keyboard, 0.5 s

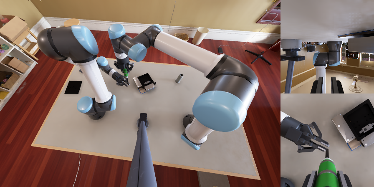R -108 546 437, 0 100 1, 99 0 -12, 31. L -127 754 448, 79 13 -60, 60 -1 80, 12. Camera 842, 0 91 42, 100 0 0

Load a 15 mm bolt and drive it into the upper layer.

R> d7 r1 w6 x31
